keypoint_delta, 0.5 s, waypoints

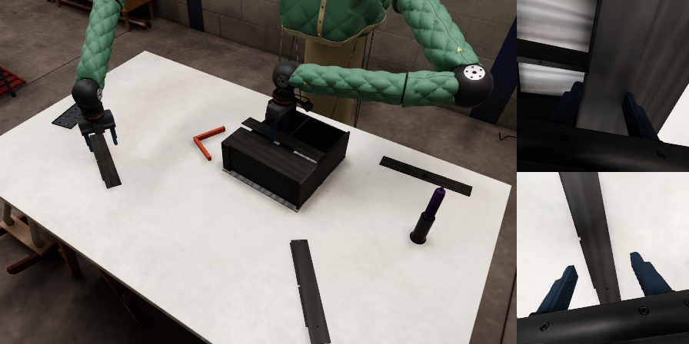R -546 917 1037, -4 100 -3, 88 5 48, 71. L 62 854 1016, -10 99 -12, -60 -16 -78, 53. Base. Camera 1758, 0 71 70, 100 0 0

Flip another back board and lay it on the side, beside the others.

R490520496494498504497501498 L500500500506501508494498492 B500500500
